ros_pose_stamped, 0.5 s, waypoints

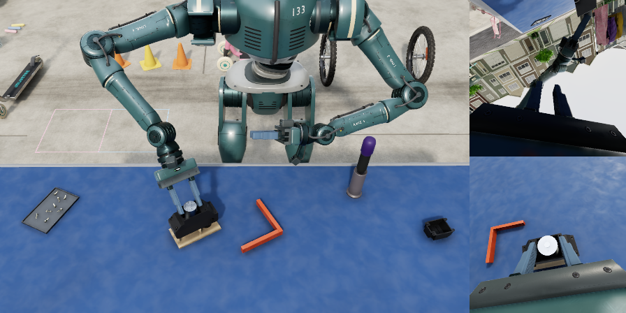R 530 -242 116, 61 35 -71, 50 -87 0, 44. L 325 -58 187, 14 -98 11, 79 18 58, 22. Base. Camera 1232 -108 1035, -69 -1 -72, 0 100 -1
right_pose: {position: {x: 0.5304, y: -0.2416, z: 0.1155}, orientation: {x: -0.895, y: -0.237, z: -0.366, w: 0.098}}
right_gripper: {position: 0.0444}
left_pose: {position: {x: 0.3251, y: -0.0578, z: 0.1869}, orientation: {x: 0.571, y: 0.343, z: -0.293, w: 0.685}}
left_gripper: {position: 0.0222}
base: {forward: 0.0000, left: 0.0000, turn_left: 0.000}

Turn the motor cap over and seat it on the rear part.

right_pose: {position: {x: 0.5015, y: -0.2593, z: 0.1472}, orientation: {x: -0.894, y: -0.237, z: -0.366, w: 0.098}}
right_gripper: {position: 0.0523}
left_pose: {position: {x: 0.3251, y: -0.0578, z: 0.1872}, orientation: {x: 0.571, y: 0.343, z: -0.293, w: 0.686}}
